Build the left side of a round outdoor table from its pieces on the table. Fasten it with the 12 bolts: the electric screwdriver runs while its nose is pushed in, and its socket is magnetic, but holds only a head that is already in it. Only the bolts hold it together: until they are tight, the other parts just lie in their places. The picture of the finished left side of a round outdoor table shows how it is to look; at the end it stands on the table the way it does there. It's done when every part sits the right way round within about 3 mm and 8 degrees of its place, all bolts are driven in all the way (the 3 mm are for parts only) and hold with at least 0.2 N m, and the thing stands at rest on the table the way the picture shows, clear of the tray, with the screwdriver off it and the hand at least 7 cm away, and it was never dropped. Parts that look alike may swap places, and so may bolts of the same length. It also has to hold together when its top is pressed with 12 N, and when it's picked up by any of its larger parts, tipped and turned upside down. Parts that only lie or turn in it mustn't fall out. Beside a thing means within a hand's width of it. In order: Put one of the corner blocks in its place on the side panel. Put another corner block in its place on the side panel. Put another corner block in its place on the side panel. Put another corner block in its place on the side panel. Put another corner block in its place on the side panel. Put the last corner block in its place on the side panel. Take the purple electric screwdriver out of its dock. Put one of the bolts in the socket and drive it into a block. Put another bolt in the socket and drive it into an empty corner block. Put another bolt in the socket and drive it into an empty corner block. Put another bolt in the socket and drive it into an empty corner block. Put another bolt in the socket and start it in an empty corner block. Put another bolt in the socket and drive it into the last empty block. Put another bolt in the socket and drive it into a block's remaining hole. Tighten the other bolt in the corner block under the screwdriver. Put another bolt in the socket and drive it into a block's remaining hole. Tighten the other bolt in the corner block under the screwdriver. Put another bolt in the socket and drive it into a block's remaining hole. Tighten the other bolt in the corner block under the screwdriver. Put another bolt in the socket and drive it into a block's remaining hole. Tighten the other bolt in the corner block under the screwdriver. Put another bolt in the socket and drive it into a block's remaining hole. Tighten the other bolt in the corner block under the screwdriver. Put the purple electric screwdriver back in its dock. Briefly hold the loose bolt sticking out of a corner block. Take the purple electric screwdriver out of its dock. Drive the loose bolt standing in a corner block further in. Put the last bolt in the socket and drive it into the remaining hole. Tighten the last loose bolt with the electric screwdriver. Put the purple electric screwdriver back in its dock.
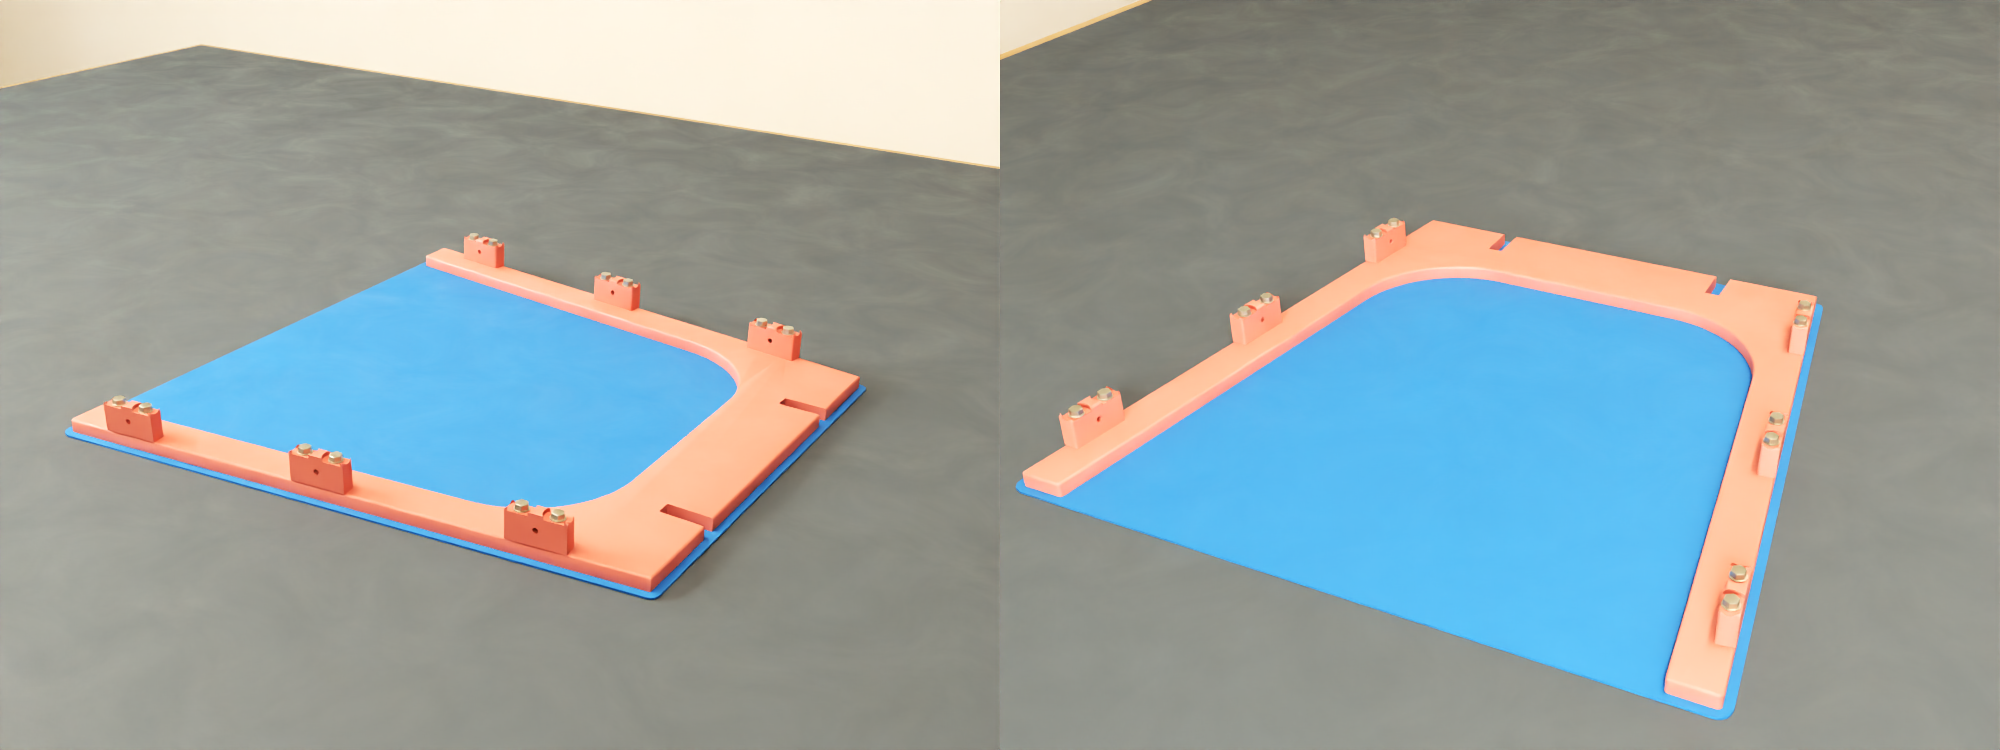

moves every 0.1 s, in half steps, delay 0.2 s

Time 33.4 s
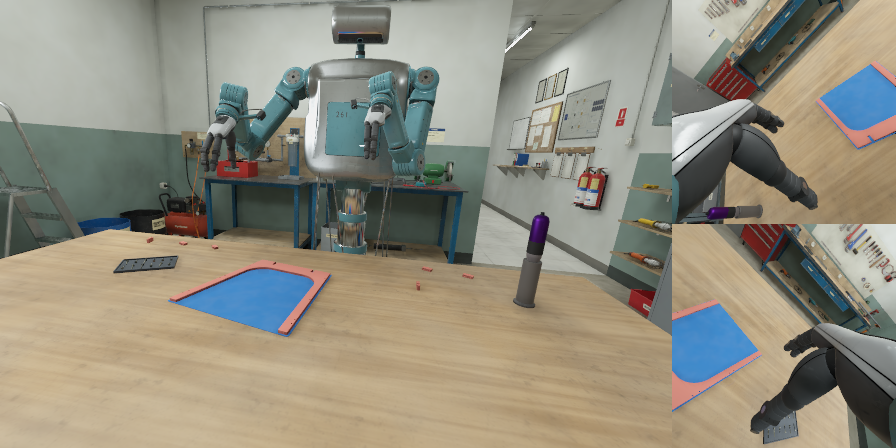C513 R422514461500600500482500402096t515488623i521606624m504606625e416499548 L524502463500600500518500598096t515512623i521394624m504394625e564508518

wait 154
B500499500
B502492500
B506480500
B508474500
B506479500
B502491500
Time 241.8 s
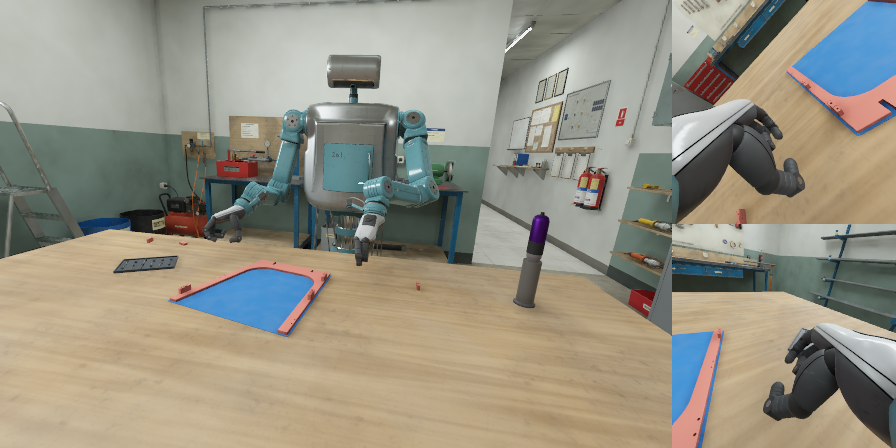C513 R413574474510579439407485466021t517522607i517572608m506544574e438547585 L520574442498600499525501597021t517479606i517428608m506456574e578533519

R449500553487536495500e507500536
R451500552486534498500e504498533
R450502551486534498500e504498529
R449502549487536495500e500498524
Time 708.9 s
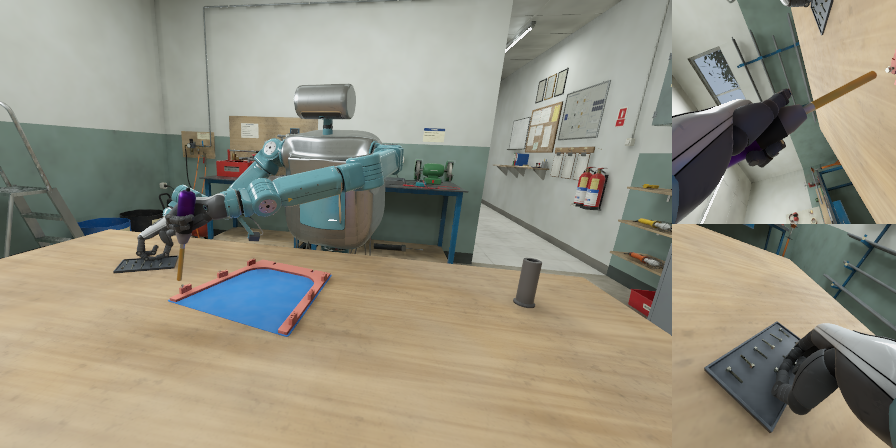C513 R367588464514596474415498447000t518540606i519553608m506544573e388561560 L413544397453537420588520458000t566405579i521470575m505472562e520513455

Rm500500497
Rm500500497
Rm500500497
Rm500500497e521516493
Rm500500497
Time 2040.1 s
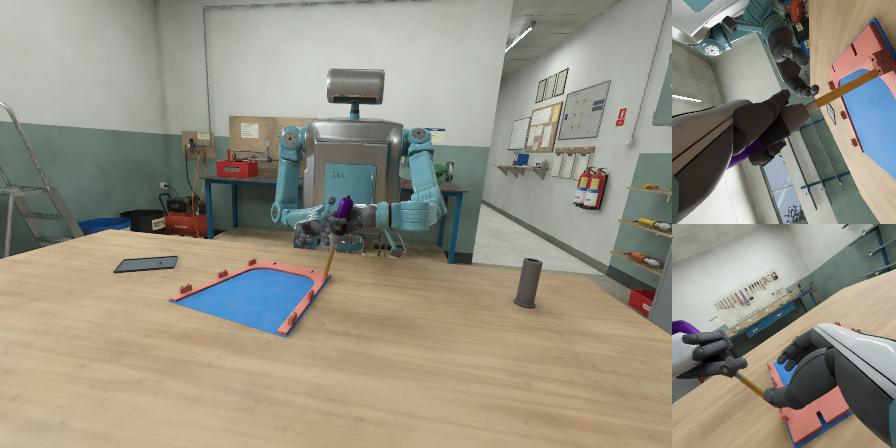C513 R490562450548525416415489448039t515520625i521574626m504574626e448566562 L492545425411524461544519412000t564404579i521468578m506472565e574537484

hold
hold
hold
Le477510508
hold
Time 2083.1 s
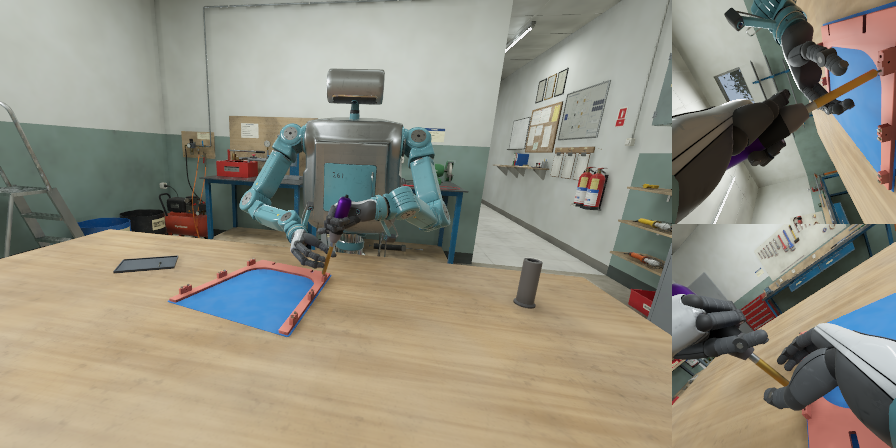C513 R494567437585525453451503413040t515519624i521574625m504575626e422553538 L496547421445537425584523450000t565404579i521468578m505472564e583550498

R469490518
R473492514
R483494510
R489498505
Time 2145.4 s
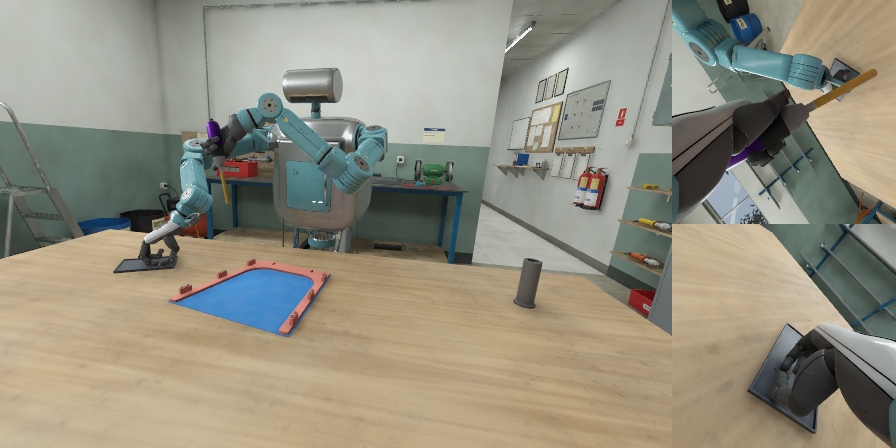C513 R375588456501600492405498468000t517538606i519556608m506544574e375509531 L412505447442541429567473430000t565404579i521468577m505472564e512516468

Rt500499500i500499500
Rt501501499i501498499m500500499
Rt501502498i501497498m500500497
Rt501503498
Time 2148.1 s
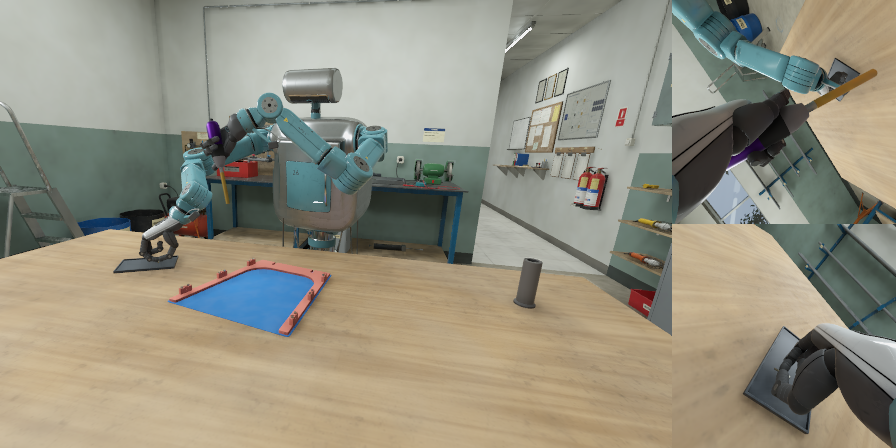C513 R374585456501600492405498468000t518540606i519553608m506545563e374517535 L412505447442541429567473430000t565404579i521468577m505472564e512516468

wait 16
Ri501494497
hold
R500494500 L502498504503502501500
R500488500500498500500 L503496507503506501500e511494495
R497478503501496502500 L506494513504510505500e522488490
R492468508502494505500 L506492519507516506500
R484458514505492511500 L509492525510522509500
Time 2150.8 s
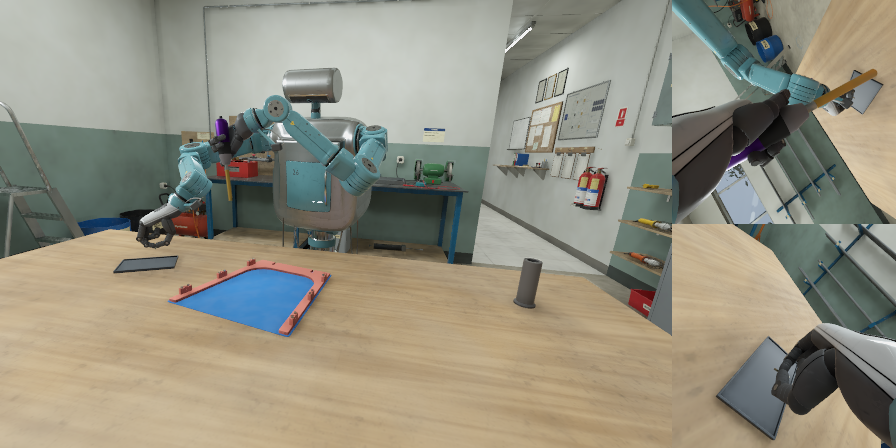C513 R369573461490599496410489457000t518540606i519552608m506545563e368510539 L414503455425540448551486415000t565404579i521468577m505472564e518518467

R473468532513478525500 L506502524509522509500
R477476532513478525500 L504508518507516506500
R481486530513478525500 L503512512506512504500
R487494530511478526500 L501512506
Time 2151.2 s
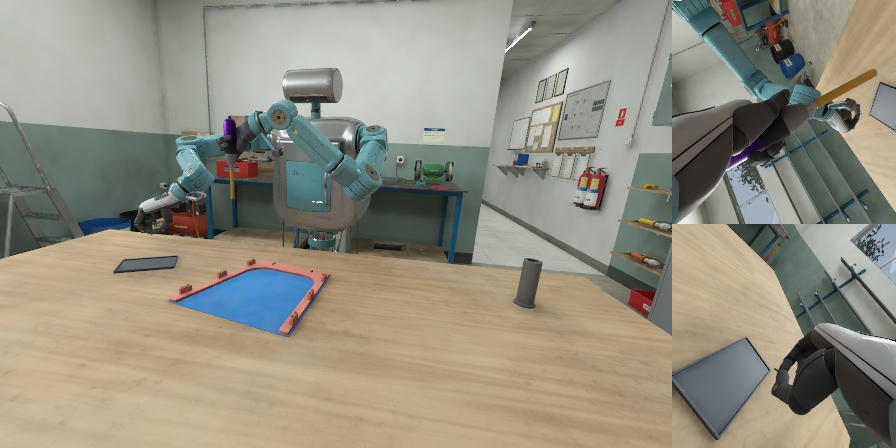C513 R363566468471596502422478442000t518540606i519552608m506545563e362505544 L415503461415537463538495408000t565404579i521468577m505472564e519522469

R492498526512476527500 L499510503
R497500523514476527500e494488507 L500506500
R504502520513478525500
R511500519511478526500
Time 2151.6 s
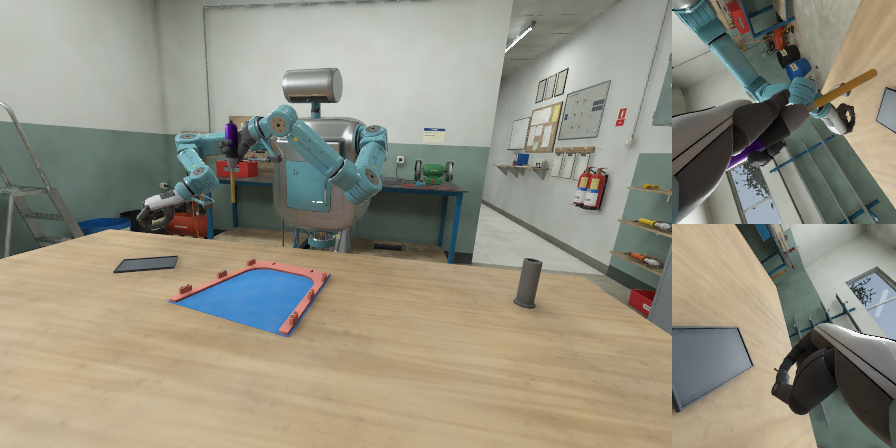C513 R360565474452588504439470427000t518540606i519552608m506545563e360503547 L415505462413536466535496406000t565404579i521468577m505472564e519524469

R516500517513478525500
R525496513513478525500
R535492509511478526500
R541488504511478526500
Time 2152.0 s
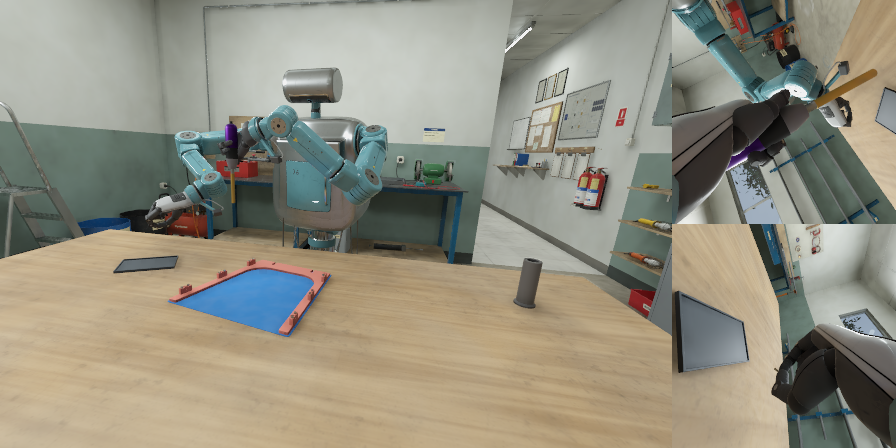C513 R363564477436577502458468415000t518540606i519552608m506545563e360502546 L415505462413536466535496406000t565404579i521468577m505472564e519524469

R546486499514478527500e519490468 L501498502
R556486497514478527500
R561486495513478525500 L500498500500502500500
R567486492513478525500
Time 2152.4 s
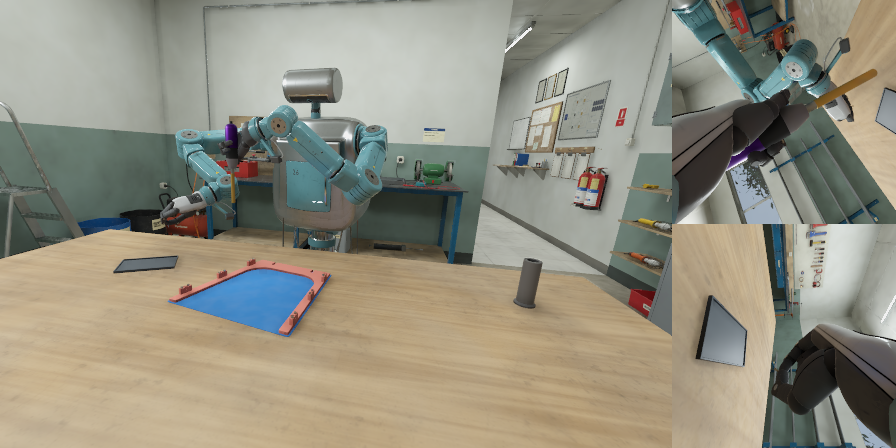C513 R372561477422563497479470407000t518540606i519552608m506545563e364501540 L415505462413536466535497407000t565404579i521468577m505472564e519524469

R571484493511478526500e542494453
R577484492511478526500
R582484488513478525500
R587486483513478525500e561494449
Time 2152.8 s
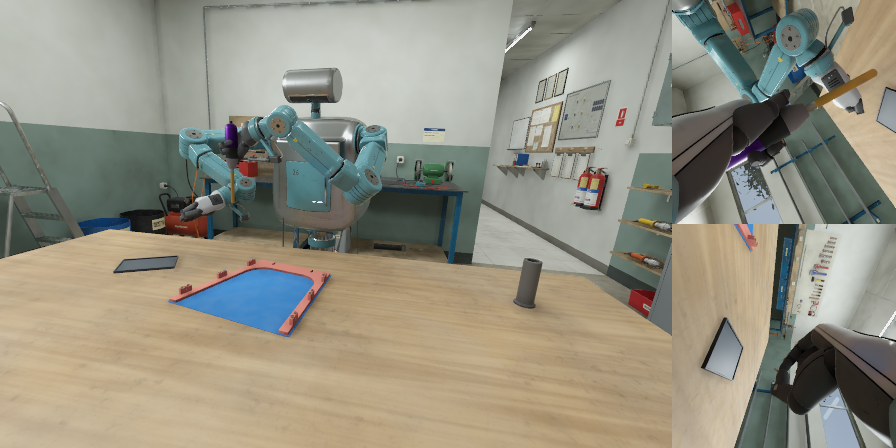C513 R387557475413548488500477403000t518540606i519552608m506545563e373500531 L415505462413536467534496406000t565404579i521468577m505472564e519524470

R590484482511478526500
R593482483512478527500e556520464
R593484483513478525500e550534474
R584488482512480521500
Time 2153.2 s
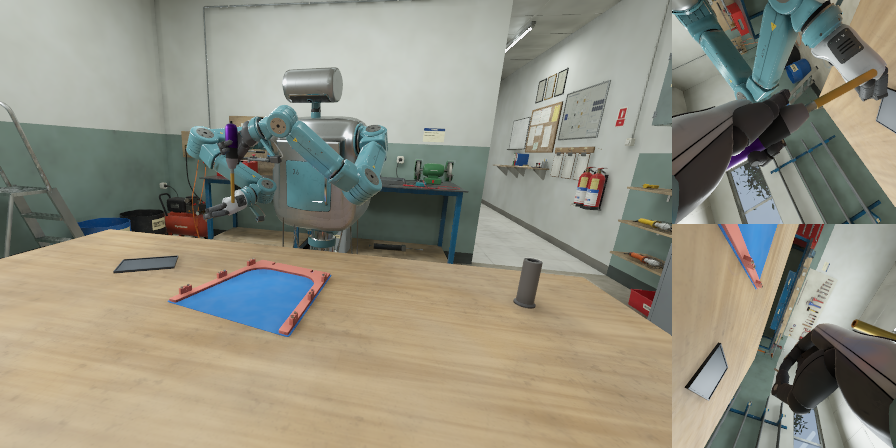C513 R406552471408532477520488403000t518540606i519552608m506545563e386501521 L415505462413536467535497406000t565404579i521468577m505472564e519524470

R574490485509482520500
R557490490506486515500 L503498501
R536494493504492509500
R518496496502496504500
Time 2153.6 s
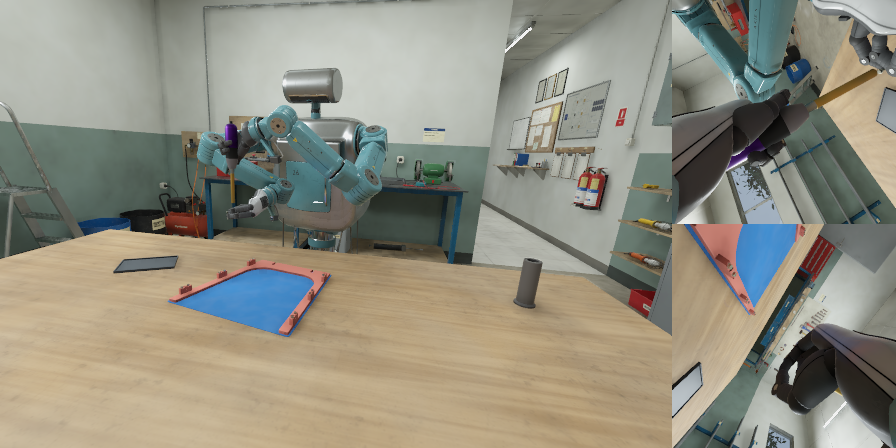C513 R422550467408521467534499406000t518540606i519552608m506545563e396503516 L415505462413536467534496406000t565404579i521468577m505472564e519524469

hold
R502500499500498500500
hold
hold
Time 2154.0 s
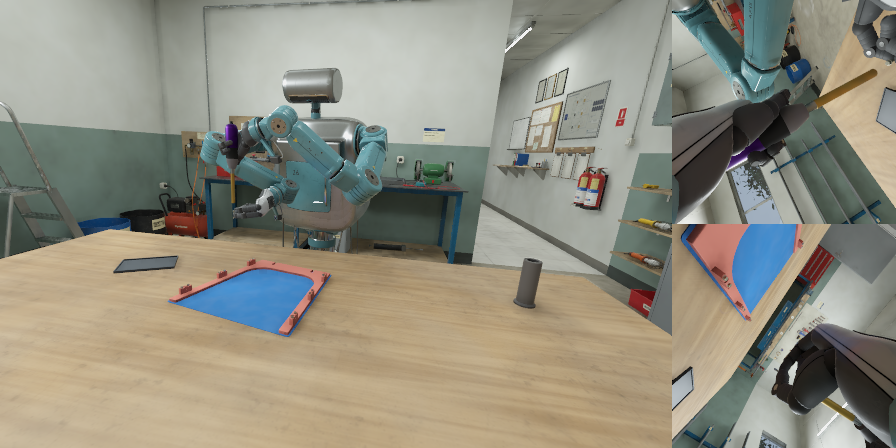C513 R425549466408519465536500407000t518540606i519552608m506545563e398503515 L415505462413536467534496406000t565404579i521468577m505472564e519524469

Ri501494496
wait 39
L502500499499494498500
L501500497499486498500
L502500495502478499500
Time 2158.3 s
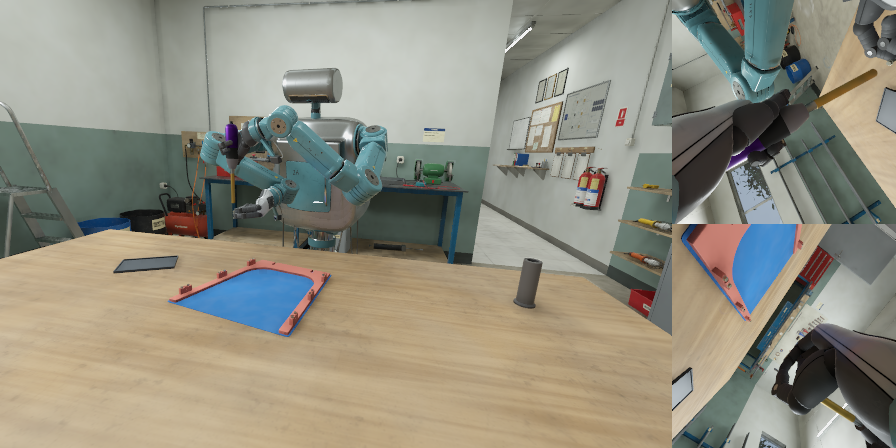C513 R425549466408519465536500407000t518540606i519552608m506545563e398503515 L415505462413536465536496407000t565404579i521468577m505472564e520524469

L506500493502470499500
L508502492499466498500
L508502494499466498500
L507502495500468500500
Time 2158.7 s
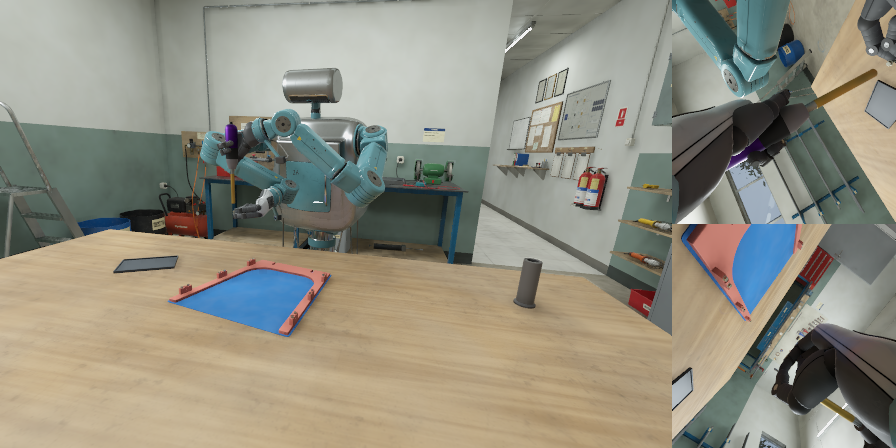C513 R425549466408519465536500407000t518540606i519552608m506545563e398503515 L416506459422536448554496416000t565404579i521468577m505472564e522526470

L507502495500474500500
L504504498502484499500
L503506501502492499500
L503506501
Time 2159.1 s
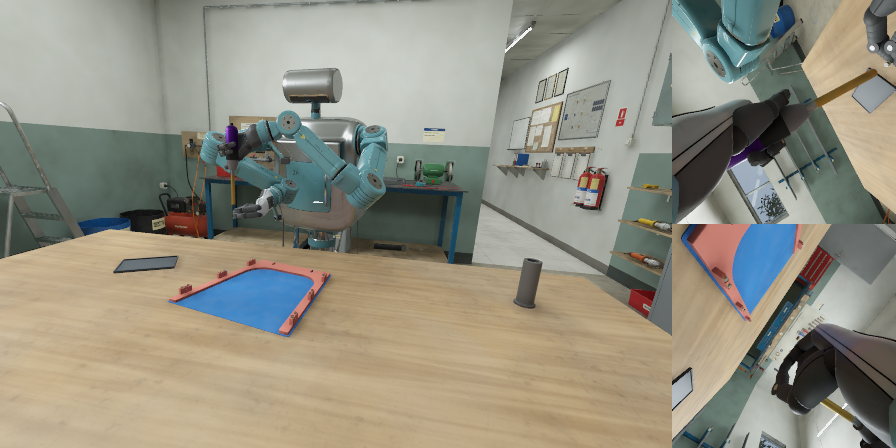C513 R425549466408519465536500407000t518540606i519552608m506545563e398503515 L418507458433536435569496428000t565404579i521468577m505472564e522528471

L502506499
hold
hold
hold
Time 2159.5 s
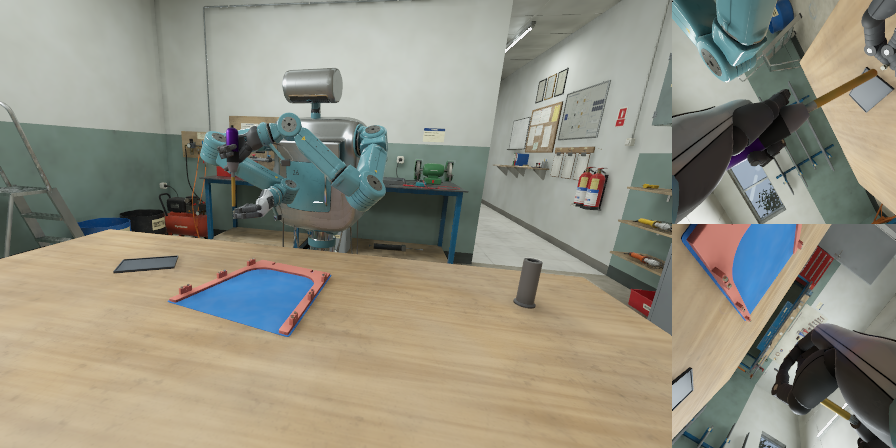C513 R425549466408519465536500407000t518540606i519552608m506545563e398503515 L418508458434536434570496428000t565404579i521468577m505472564e522529471

hold
hold
hold
hold
hold
hold
hold
hold
hold
hold
hold
hold
hold
hold
hold
hold
Rt500504498
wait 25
L502500499
L502502499
L503504501
L503508501
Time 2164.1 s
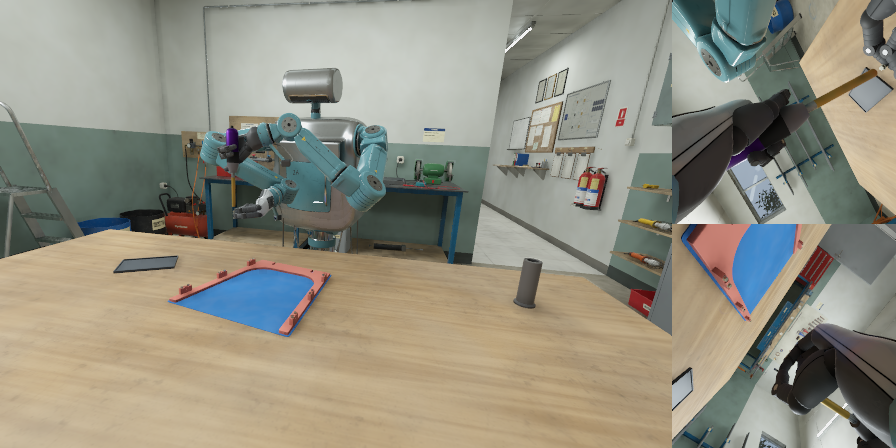C513 R425549466408519465536500407000t518540606i519552608m506545563e398503515 L418508458434536434570496428000t565404579i521468577m505472564e523529471

L500508500
R500498500 L500506500
hold
L501502502
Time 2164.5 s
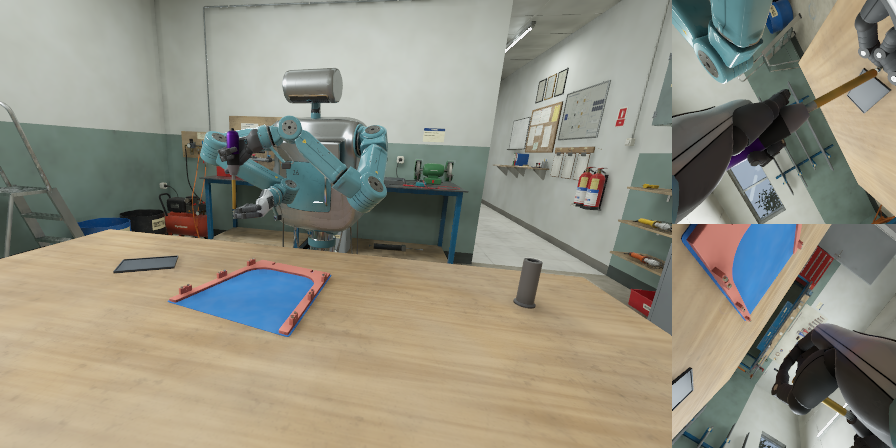C513 R425549466408519465536500407000t518540606i519552608m506545563e398503515 L418510458434536434570496428000t565404579i521468577m505472564e523530472

hold
hold
L498500501
hold
hold
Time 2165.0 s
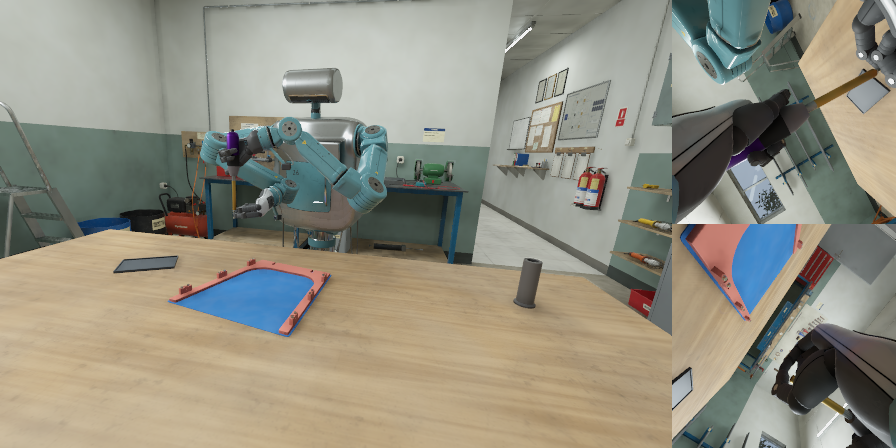C513 R425549466408519465536500407000t518540606i519552608m506545563e398503515 L418510458434536434570496428000t565404579i521468577m505472564e524530472

Ri502494495
hold
L500500500
Ri499494496
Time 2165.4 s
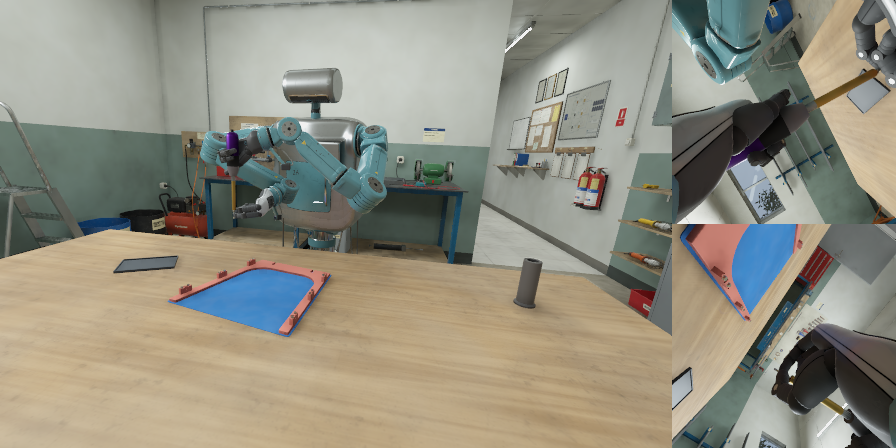C513 R425549466408519465536500407000t518540606i520552608m506545563e398503515 L418511458434536434570496428000t565404579i521468577m505472564e523530472

L498502501
hold
hold
L500500500
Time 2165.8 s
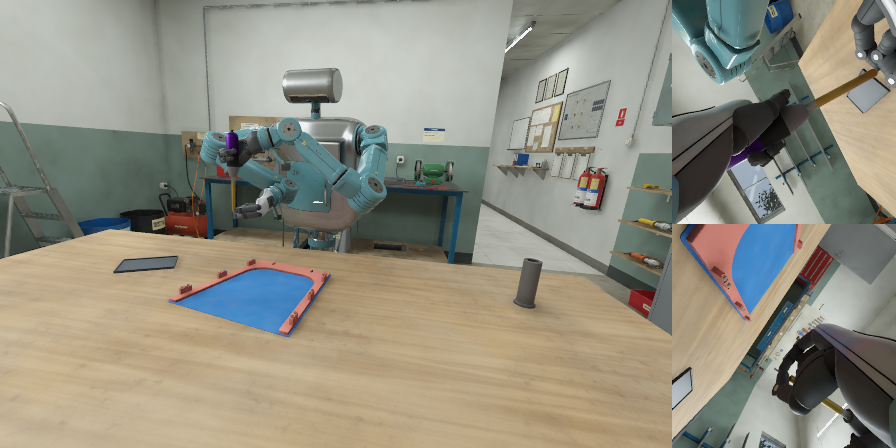C513 R425549466408519465536500407000t517540606i519552608m506545563e398503515 L418511458434536434570496428000t565404579i521468577m505472564e523531472

hold
L500502500
hold
L500498500
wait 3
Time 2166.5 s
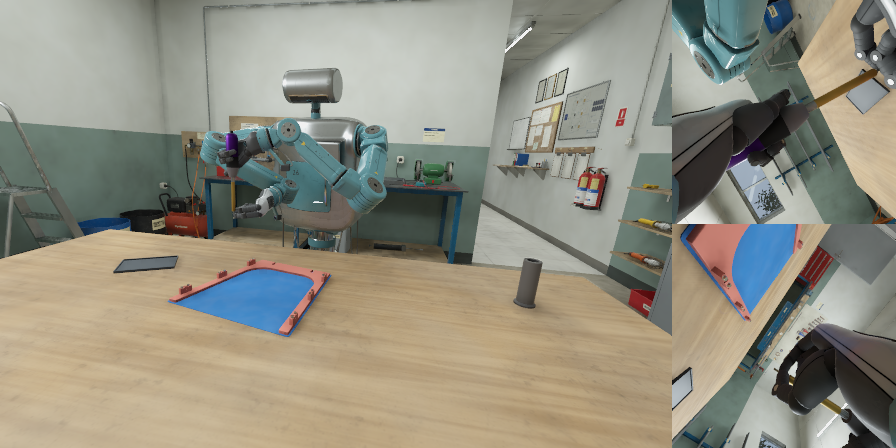C513 R425549466408519465536500407000t517540606i519552608m506545563e398503515 L418511458434536434570496428000t565404579i521468577m505472564e523531472

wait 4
L500500500
hold
L501502502
hold
hold
L500502500
hold
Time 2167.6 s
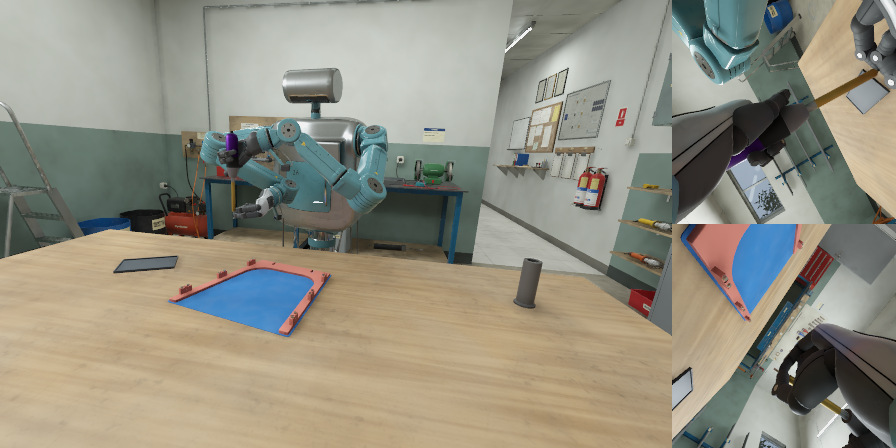C513 R425549466408519465536500407000t518540606i519552608m506545563e398503515 L418512458434536434570496428000t565404579i521468577m505472564e523531472

L498502501
hold
hold
L500500500
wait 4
L500498500
L499496498
hold
L500496500
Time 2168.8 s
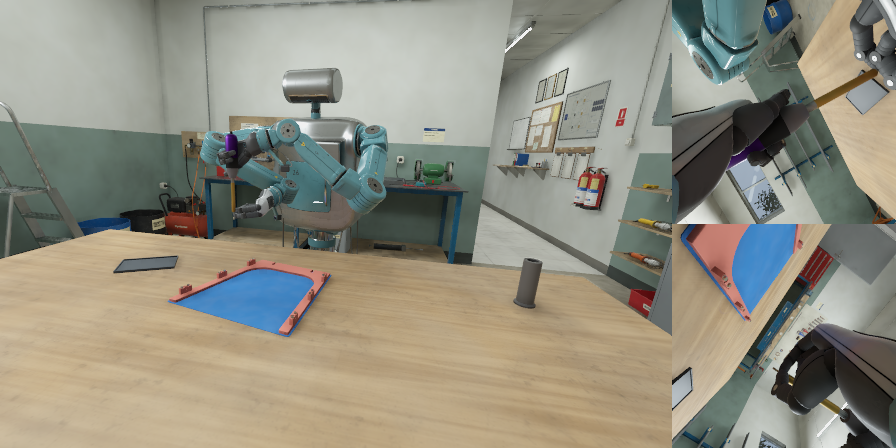C513 R425549466408519465536500407000t518540606i519552608m506545563e398503515 L417512458434537434570496428000t565404579i521468577m505472564e523531472

hold
hold
hold
hold
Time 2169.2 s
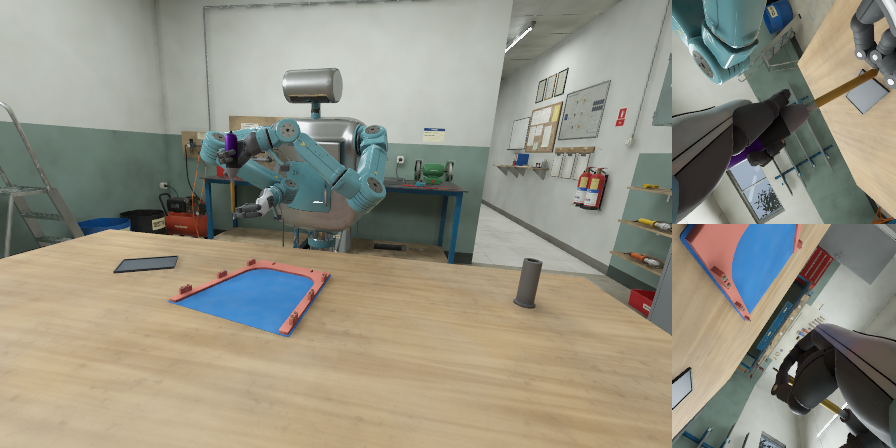C513 R425549466408519465536500407000t518540606i519552608m506545563e398503515 L417512458434536434570496428000t565404579i521468577m505472564e523531472

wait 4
L500498500500498500500
L500500500500494500500
L502502499502490499500
L504502498502488499500
L503502497501486497500
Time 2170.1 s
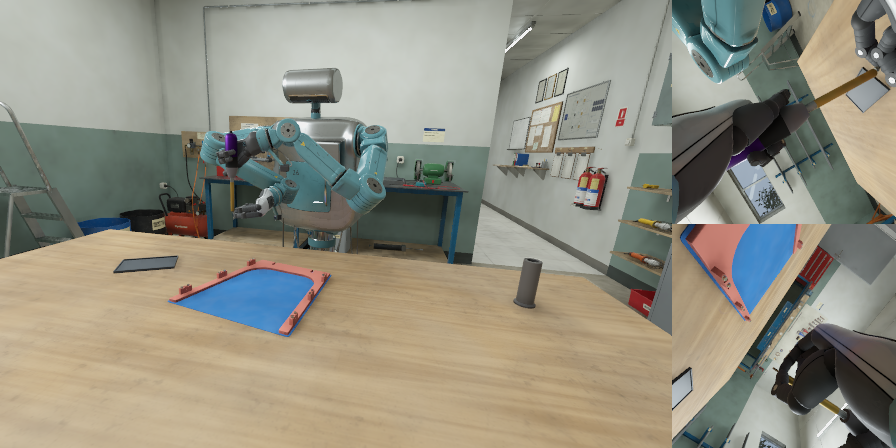C513 R425549466408519465536500407000t518540606i519552608m506545563e398503515 L417512457436536432572496430000t565404579i521468577m505472564e522531473

L504502498501486497500
R500498500 L503500501500492500500
L499498503500506500500
L495498504500518500500
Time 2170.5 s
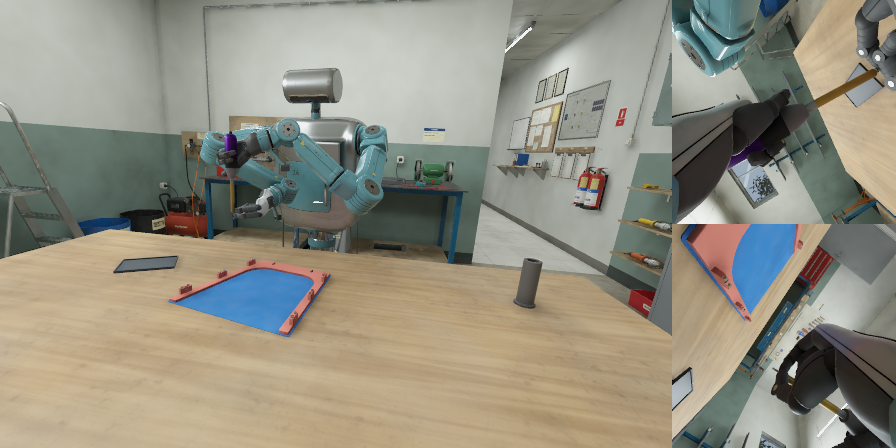C513 R425549466408519465536500407000t518540606i519552608m506545563e398503515 L418512457443537427578496437000t565404579i521468577m505472563e521532474

L493500503500522500500
L495500502500520500500
L496500502502516499500
hold
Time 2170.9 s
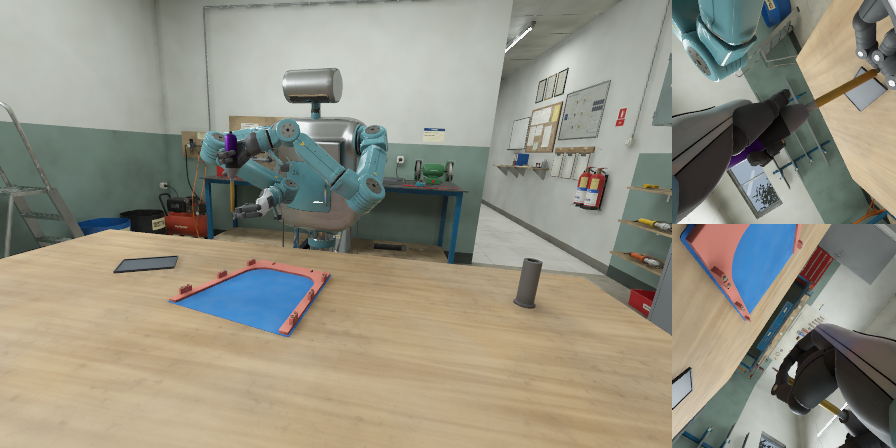C513 R425549466408519465536500407000t518540606i519552608m506545563e398503515 L417512458435536434570496429000t565404579i521468577m505472563e523530472

L502500499500498500500
L504498500500492500500
L503498501
L500498500500498500500
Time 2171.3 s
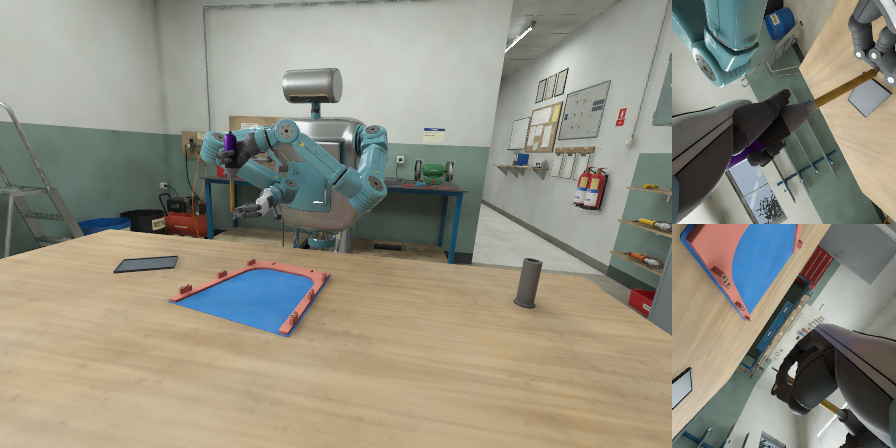C513 R425549466408519465536500407000t518540606i519552608m506545563e398503515 L417512458432537436568496426000t565404579i521468577m505472563e524530472

hold
L498498501
hold
hold
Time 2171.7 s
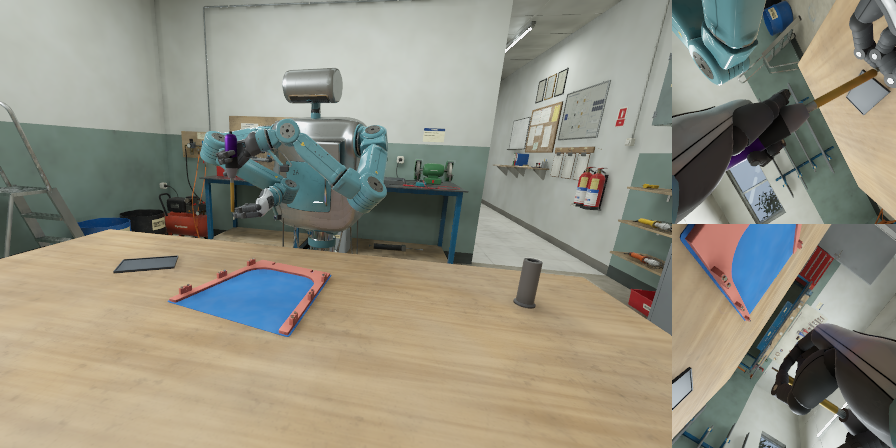C513 R425549466408519465536500407000t518540606i519552608m506545563e398503515 L417512458433536435569496428000t565404579i521468577m505472563e523530472

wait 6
L502496499
L502494499
hold
hold
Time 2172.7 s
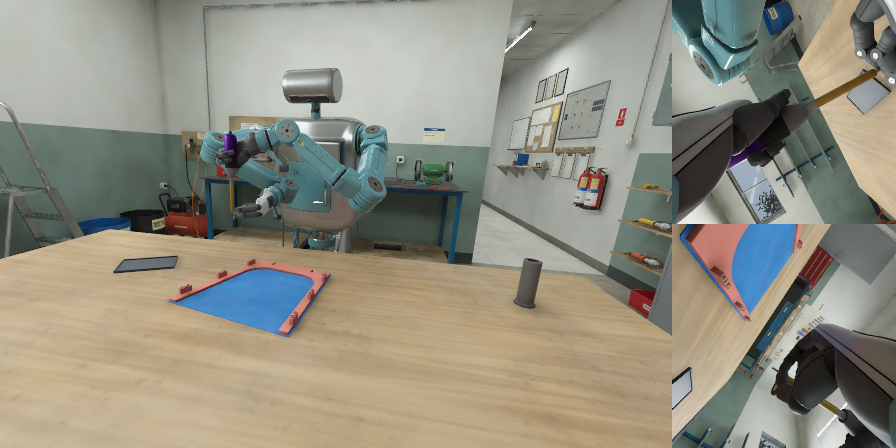C513 R425549466408519465536500407000t518540606i519552608m506545563e398503515 L417511457433536435569496428000t565404579i521468577m505472563e523530472

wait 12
L501492502
L501484502
L499476503
L498474501
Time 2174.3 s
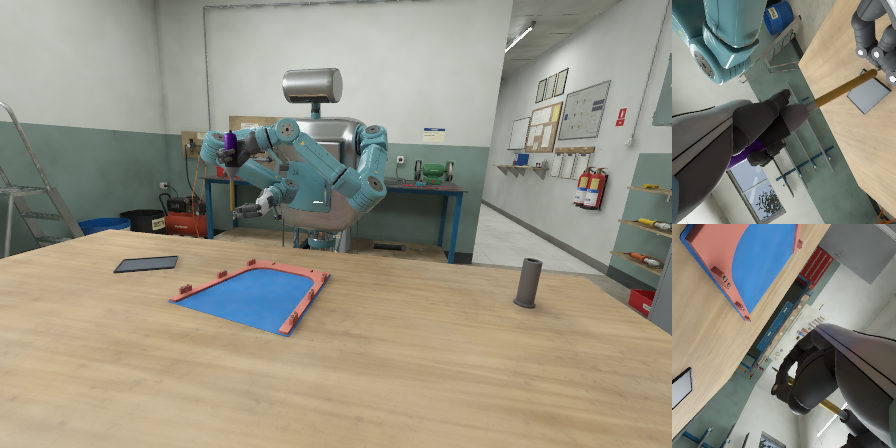C513 R425549466408519465536500407000t518540606i519552608m506545563e398503515 L417510458433536435569496428000t565404579i521468577m505472563e523529471

L500480500
L503494501
L502504499
L500508500
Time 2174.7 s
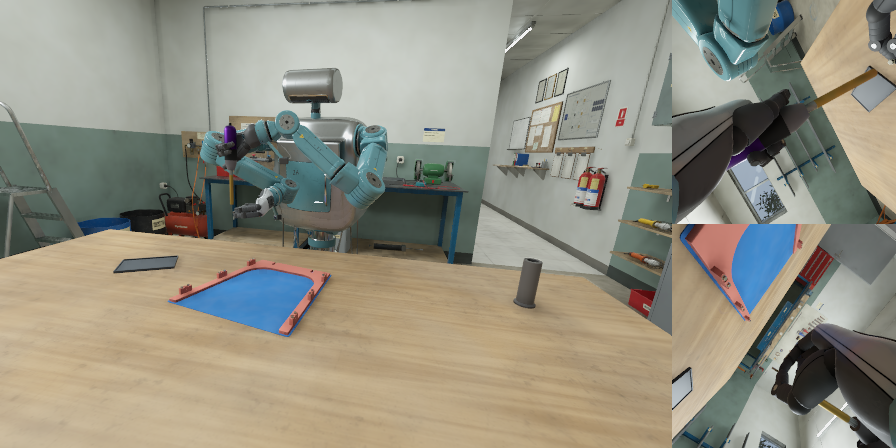C513 R425549466408519465536500407000t518540606i519552608m506545563e398503515 L417506458433536435569496428000t565404579i521468577m505472563e522527470

L500506500
hold
hold
hold
